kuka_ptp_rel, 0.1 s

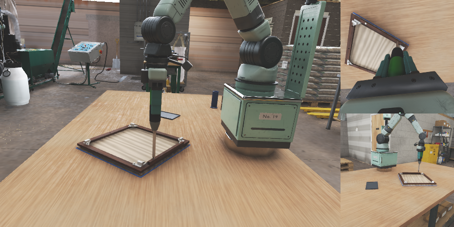R joints -21 33 12 112 -12 36 36, 386 194 203, 0 0 -100, -8 100 0, 35. Camera 373 879 396, -4 -96 -29, -100 3 5

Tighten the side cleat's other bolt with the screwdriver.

PTP_REL {A1 -0.02, A2 0.11, A3 -0.03, A4 -0.01, A5 -0.03, A6 -0.09, A7 0.02}
GRIP(25.1)
